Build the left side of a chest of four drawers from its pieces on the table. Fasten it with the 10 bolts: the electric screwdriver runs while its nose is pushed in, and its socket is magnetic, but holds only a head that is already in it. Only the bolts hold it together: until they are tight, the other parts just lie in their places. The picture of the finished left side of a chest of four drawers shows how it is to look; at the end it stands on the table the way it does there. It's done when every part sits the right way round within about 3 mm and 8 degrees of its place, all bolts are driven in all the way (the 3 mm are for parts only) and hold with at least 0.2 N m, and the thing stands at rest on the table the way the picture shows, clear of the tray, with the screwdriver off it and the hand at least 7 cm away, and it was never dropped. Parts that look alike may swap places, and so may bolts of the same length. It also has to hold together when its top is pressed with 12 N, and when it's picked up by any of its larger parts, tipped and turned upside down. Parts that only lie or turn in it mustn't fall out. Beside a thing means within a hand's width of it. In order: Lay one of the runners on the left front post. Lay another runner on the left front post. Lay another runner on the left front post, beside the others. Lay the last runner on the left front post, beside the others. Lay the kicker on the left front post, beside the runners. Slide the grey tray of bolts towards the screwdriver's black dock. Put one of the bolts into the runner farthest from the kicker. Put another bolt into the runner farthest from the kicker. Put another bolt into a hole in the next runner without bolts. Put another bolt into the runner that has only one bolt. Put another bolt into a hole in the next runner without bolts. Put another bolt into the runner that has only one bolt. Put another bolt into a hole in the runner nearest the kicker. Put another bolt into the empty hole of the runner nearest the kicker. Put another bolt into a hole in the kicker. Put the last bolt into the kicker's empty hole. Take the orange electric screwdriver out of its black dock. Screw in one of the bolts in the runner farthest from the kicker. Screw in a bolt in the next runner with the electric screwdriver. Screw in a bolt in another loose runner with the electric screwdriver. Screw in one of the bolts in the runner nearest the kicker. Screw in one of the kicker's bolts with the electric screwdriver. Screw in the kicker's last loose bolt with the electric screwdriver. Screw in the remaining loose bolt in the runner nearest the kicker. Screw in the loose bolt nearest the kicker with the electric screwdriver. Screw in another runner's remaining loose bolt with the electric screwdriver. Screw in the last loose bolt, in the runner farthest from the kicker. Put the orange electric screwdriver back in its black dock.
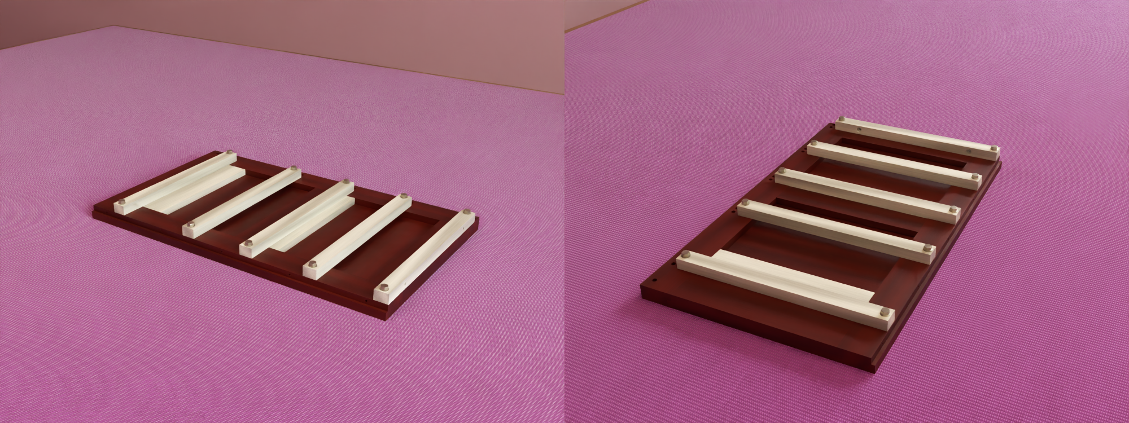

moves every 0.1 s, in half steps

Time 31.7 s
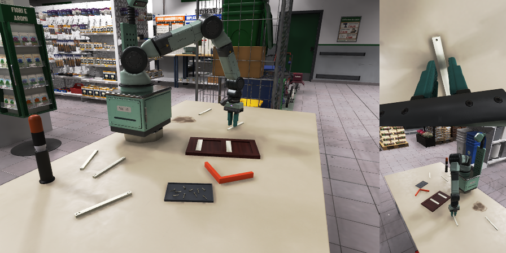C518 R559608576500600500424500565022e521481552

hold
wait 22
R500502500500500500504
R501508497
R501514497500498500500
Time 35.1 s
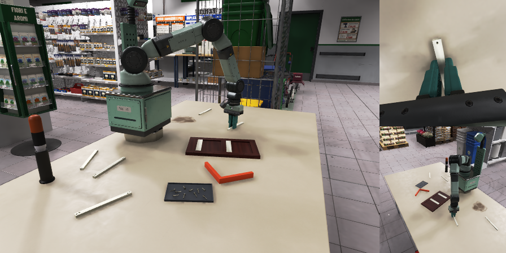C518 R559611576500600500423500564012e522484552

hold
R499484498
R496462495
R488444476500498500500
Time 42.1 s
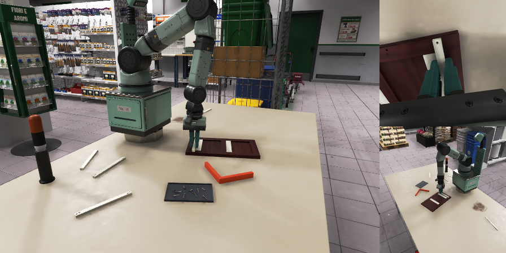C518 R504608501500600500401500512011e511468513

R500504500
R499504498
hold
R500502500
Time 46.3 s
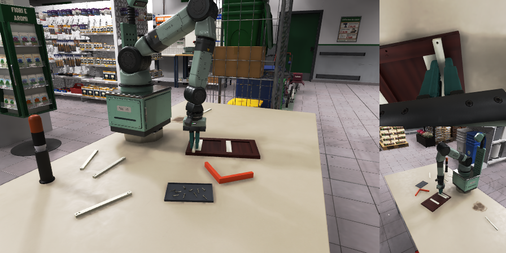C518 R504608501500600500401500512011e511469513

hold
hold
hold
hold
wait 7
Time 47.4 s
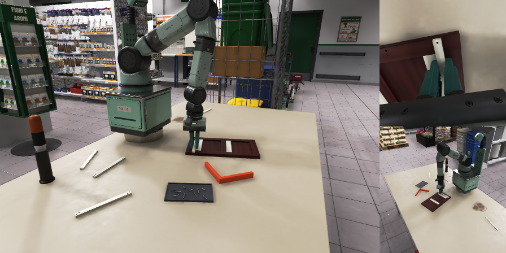C518 R504608501500600500401500512011e512469513

hold
hold
hold
hold
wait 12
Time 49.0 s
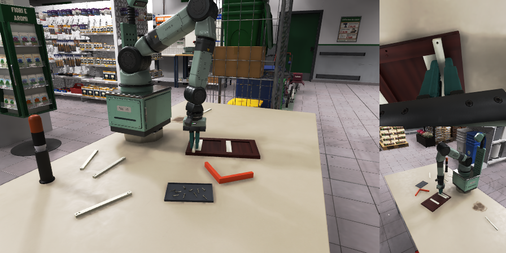C518 R504608501500600500401500512011e511469513

hold
hold
hold
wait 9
R500502500500500500515
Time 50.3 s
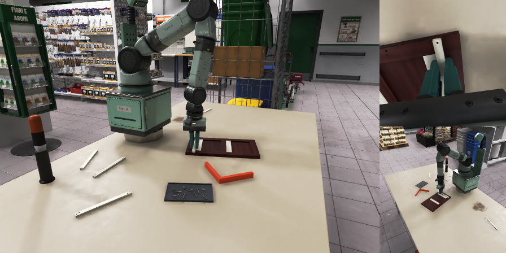C518 R504608501500600500401500512011e512469513

R500502500500500500511
hold
hold
R499488498
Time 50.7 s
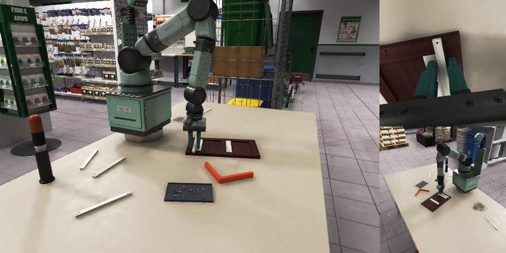C518 R504609501500600500401500512022e512470513

R499466496
R495448485
R484440463
R474444439
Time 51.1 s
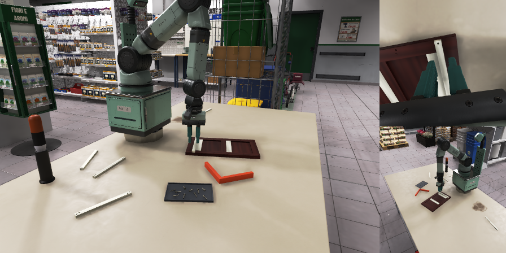C518 R503599497500600500401500512022e500459505

R468460418e372466375
R461474405500498500500
R455484405
R449488407
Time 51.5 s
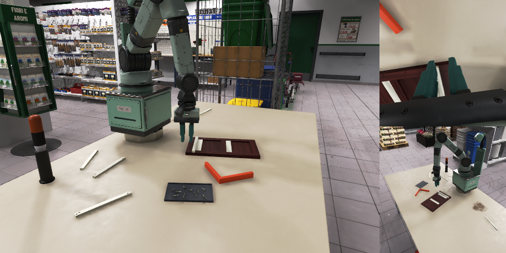C518 R495593479500600500401500511022e474455482

R440490410500498500500
R433492414
R426494419500498500500
R424494426
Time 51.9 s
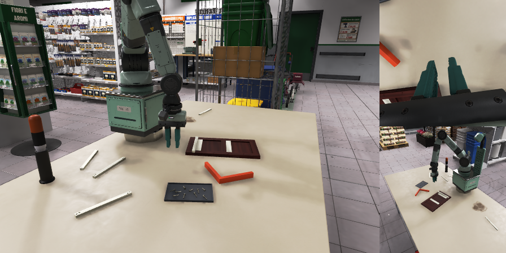C518 R481591461500600500400500509022e452457471

R419492429500498500500
R417492432
R418494434
R423496436
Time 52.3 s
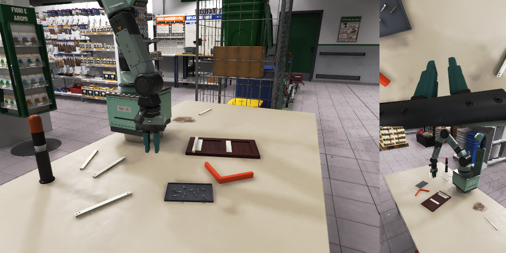C518 R464589447500600501400500509022e432459468

R435494447
R456496466
R476498483
hold
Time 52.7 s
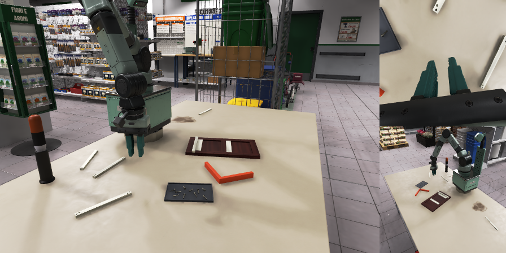C518 R454588439500600500400500509022e422461468

hold
hold
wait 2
R499500498
hold
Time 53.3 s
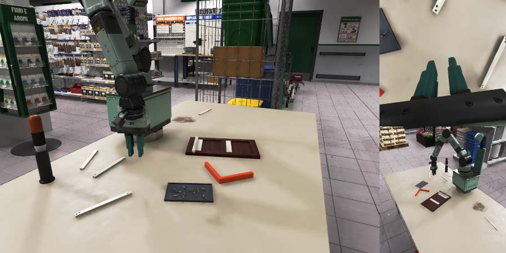C518 R454588438500600500400500509022e422460468

R500500500
hold
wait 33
R492502502499502498500
R476510510499506496500
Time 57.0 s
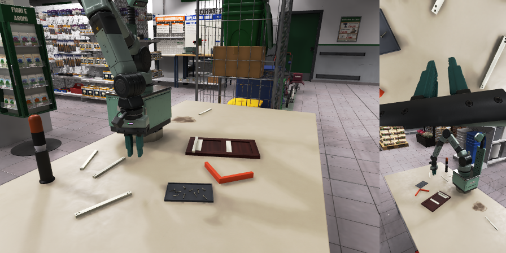C518 R453589439501600500400501510022e422460468

R455520516500512494500
R431526526498520488500
R416532533497526484500
R412534534497530484500
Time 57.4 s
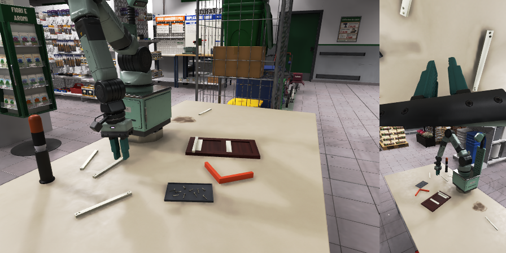C518 R438595444509600498404510525022e413461470

R416538533495528485500
R419542534496526487500
R428546529497520490500
R455542516496510495500
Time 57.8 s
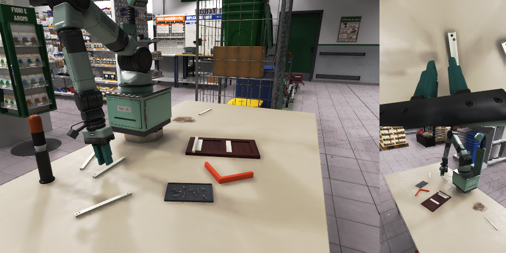C518 R423604451517598493410519540022e401466471

R477534507497504499500
R492518502
R497504499
hold
hold
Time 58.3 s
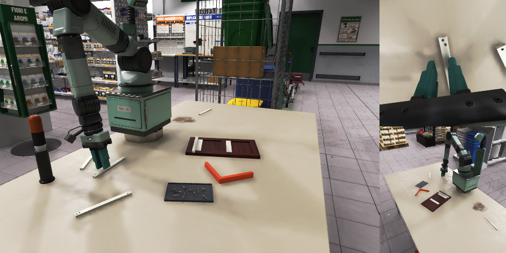C518 R421607451517598492411519540022e402469469

hold
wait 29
R500502500
R503508501
R503512501
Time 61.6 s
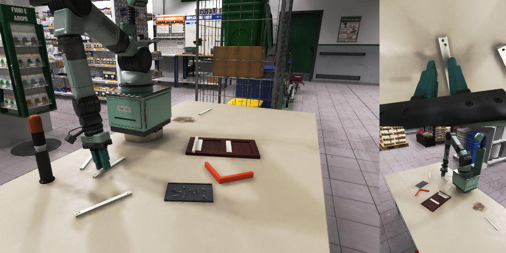C518 R421608451517598492411519540022e403469468

R503510501
R500508500
R500506500
R500504500
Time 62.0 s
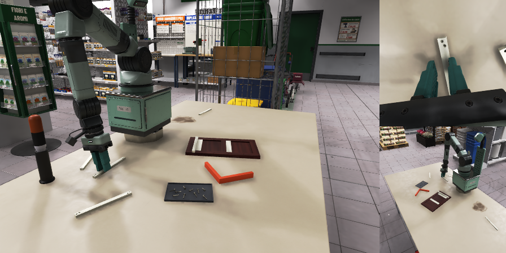C518 R421609451517598492411519540022e405471466

R498504501
R494506502
R491506505
R491506505
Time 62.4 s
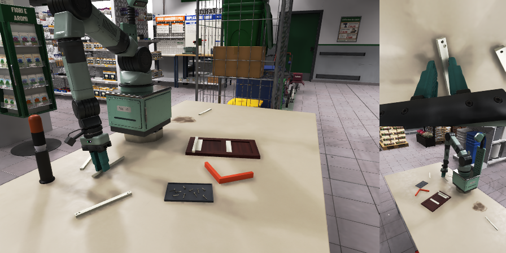C518 R420610452517598492411519540022e404471466

R492504502
R492502502
hold
hold
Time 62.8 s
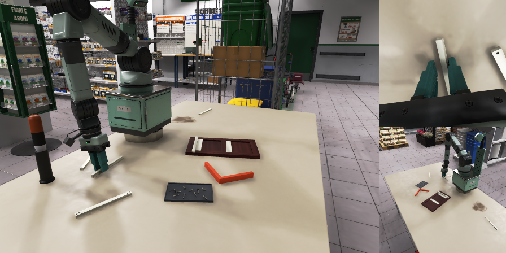C518 R419610452517598492411519540022e403472466

hold
hold
Re511500494
Re511500494
R500500500e506500498
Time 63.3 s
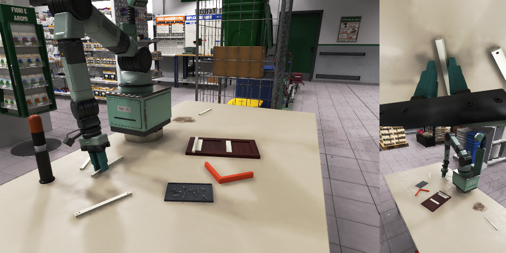C518 R418610452517598492411519540022e405472466

Re502500499
Re500500500
Re500500500
Re500500500
Re500500500
Re500500500
Re500500500
Re500500500
R498500501e498500501
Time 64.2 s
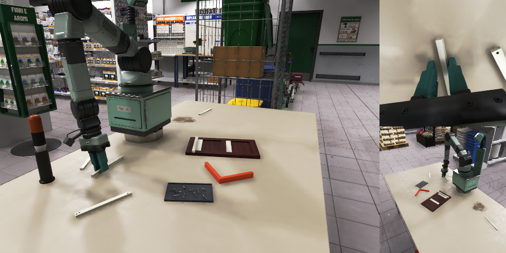C518 R418610452517598492411519540022e405472466

R491498505e491498505
R485498507e486498509
R483498507503500501500e488496508
R485498507504500505500
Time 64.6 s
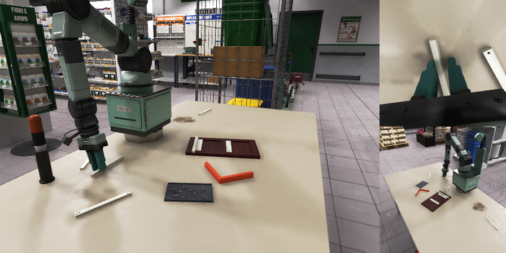C518 R416610454517598493410518540022e403471467

R485498507506500511500
R487496506507500515500
R491494505508500518500
R497494503507500517500
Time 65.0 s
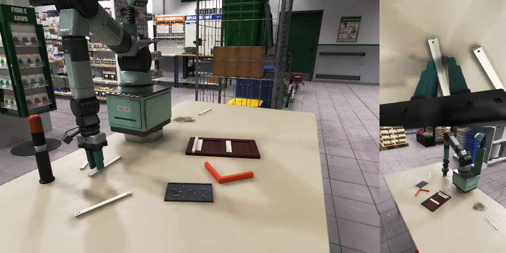C518 R414609455506600497409506541022e410469465

R506494498506500513500
R511494494503500510500
R509496495502500506500
hold
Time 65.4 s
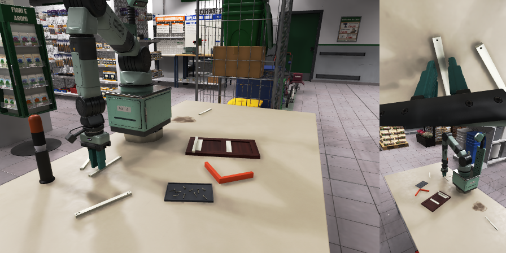C518 R415608454500600500409501541022e418468463

hold
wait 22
R500502500500500500504
R500508500
R502514499500498500500
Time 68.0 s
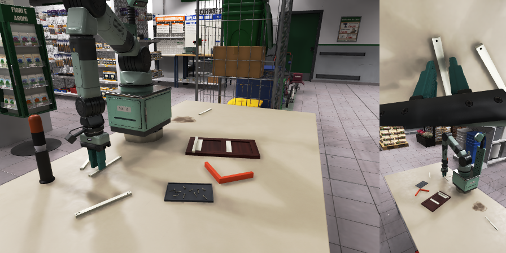C518 R415609454500600500409500541026e418469463

R502516499
R502514499
hold
hold
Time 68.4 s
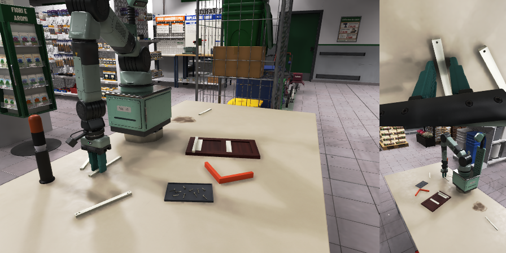C518 R415611454500600500409500540026e421471461

hold
R500500500500500500474
hold
hold
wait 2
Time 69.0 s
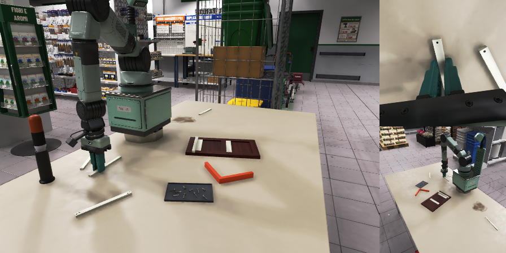C518 R415611454500600500409500540012e421471461

hold
R502490499
R504466501
R523446499
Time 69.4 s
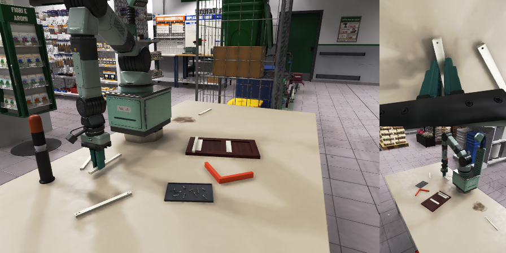C518 R416607454500600500409500541011e418468463

R553442502500498500500
R583450503500496500500
R600468506500496500500
R609480505500494500500
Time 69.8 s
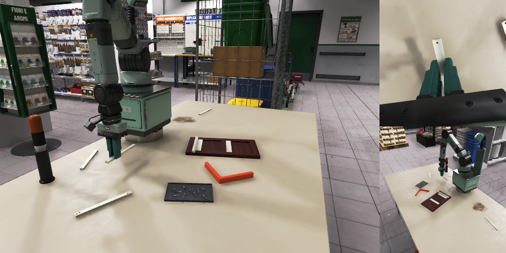C518 R434598455500600499408500538011e426459468

R611488500500492500500
R614492501502492499500
R614496510502492499500e583500505
R610496517500490500500
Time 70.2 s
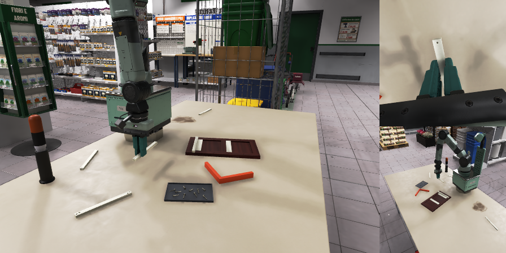C518 R458596456500600500405500532011e443458469

R614494522500488500500
R608494529500490500500
R609496539499490498500
R601496548499490498500
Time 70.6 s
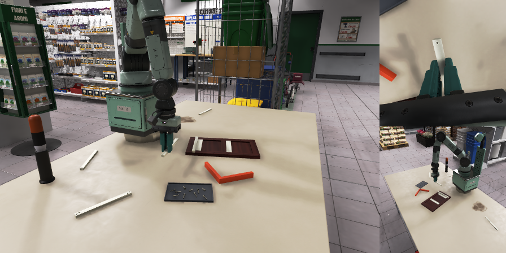C518 R480595463500600500403500525011e461457473

R596496558500490500500
R593494567500490500500
R590494572500490500500
R589494575500490500500
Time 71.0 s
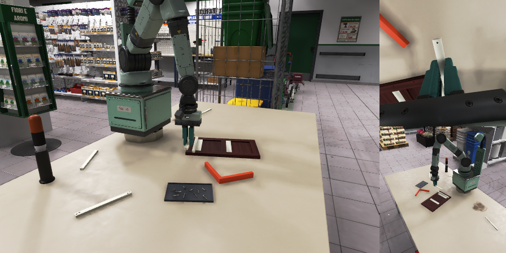C518 R497594475500600500402500519011e478456483

R588496573500492500500
R586502573502494499500
R587512575502494499500
R577526564500496500500
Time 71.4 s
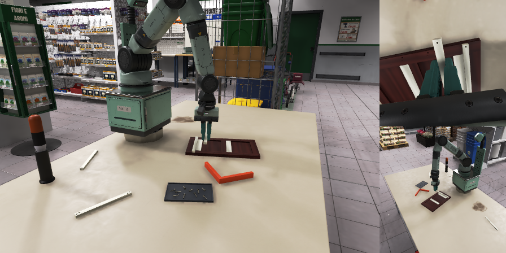C518 R516594491500600500401500514011e491458492

R563546551499496498500
R541556535
R518550515
R503532501500500500500
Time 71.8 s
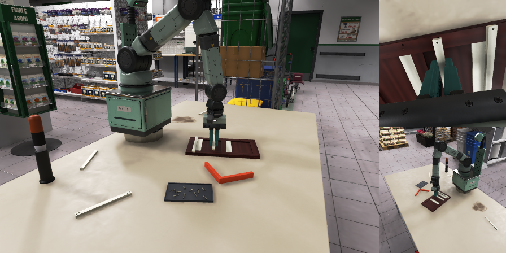C518 R525606498500600500401500512011e503467499

R499516498
hold
hold
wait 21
R500502500
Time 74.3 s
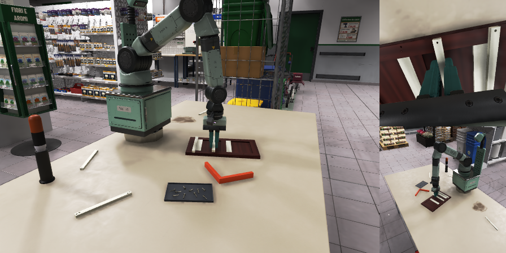C518 R525607498500600500401500512011e505469499

R500504500
R499506503
R498504501
R500504500
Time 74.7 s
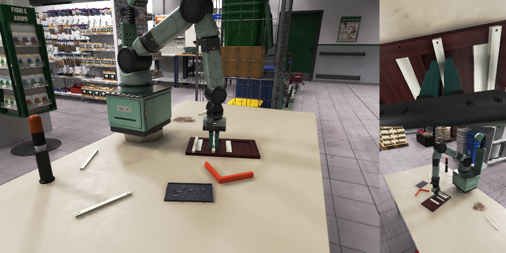C518 R525607498500600500401500512011e505469499

R502504499
R500504500
R500504500
hold
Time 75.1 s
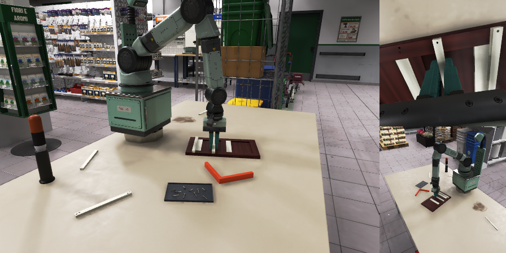C518 R525608498500600500401500512011e506470499

R500502500
hold
hold
hold
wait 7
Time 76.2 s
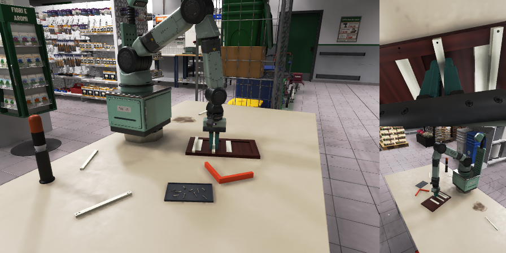C518 R525608498500600500401500512011e506470499

hold
hold
hold
hold
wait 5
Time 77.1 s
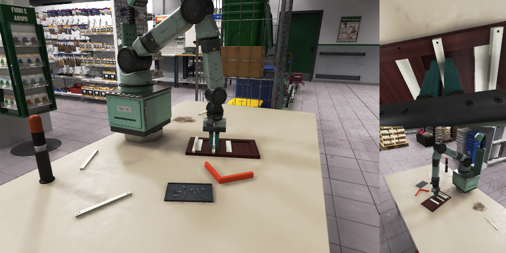C518 R525608498500600500401500512011e506470499

hold
hold
hold
hold
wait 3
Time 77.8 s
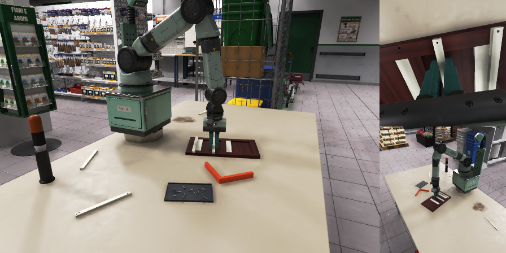C518 R525608498500600500401500512011e506470499

hold
hold
hold
hold
hold
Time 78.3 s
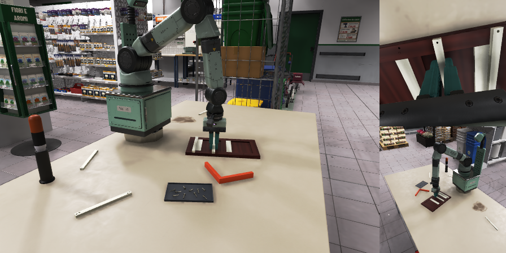C518 R525608498500600500401500512011e506470499

hold
hold
hold
hold
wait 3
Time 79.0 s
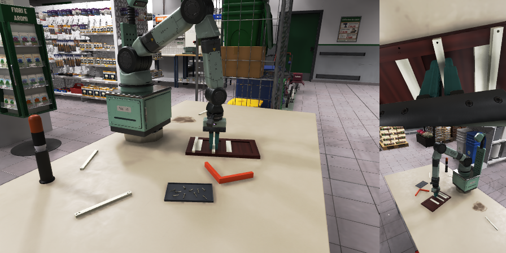C518 R525608498500600500401500512011e506470499

hold
hold
hold
hold
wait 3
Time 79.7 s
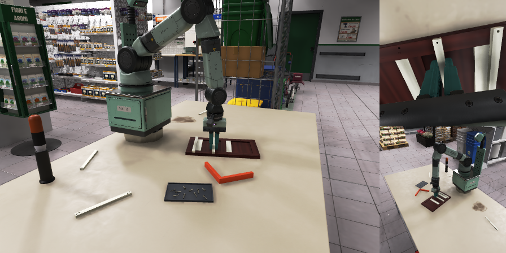C518 R525608498500600500401500512011e506470499

hold
hold
hold
hold
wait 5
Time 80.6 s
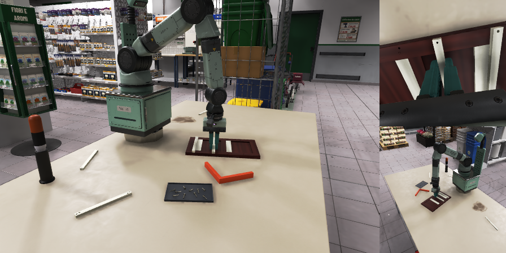C518 R525608498500600500401500512011e506470499

hold
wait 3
R500502500500500500514
R500502500500500500511
hold
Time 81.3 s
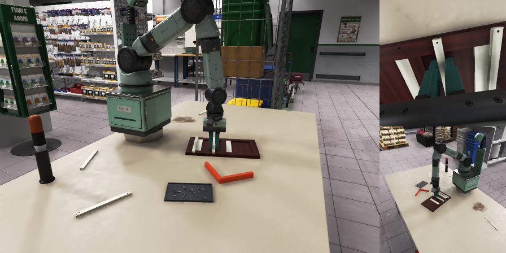C518 R525608498500600500401500512014e506470499

hold
R500494500500500500540
R496470499500500500540
R487446492500500500540
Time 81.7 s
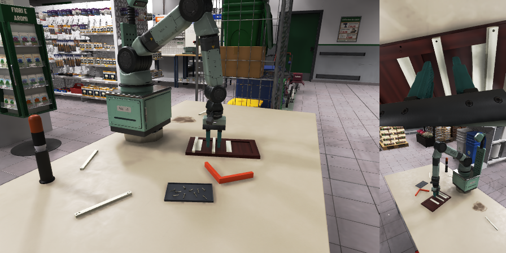C518 R524605498500600500401500512042e504468499

R467432475500500500535
R443430459500502500500
R428444452
R420458448500502500500
